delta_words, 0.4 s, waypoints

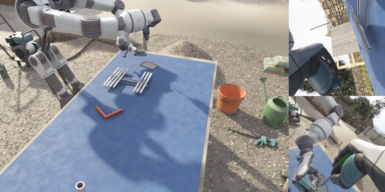R 28 649 1687, -2 98 20, -18 -20 96, 21, tips 21 36 153, 34 76 155, 9 77 154. L 33 805 1689, 98 17 -4, -1 28 96, 0, tips 24 -51 133, 28 -66 135, 9 -55 84. Base. Camera 968, 1 59 81, 100 -2 0

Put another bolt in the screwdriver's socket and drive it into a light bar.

R down 2 tipaway 0 close 15t504528491i497485495m500489495 L right 0t501498499i500502499m500500499 B500500500
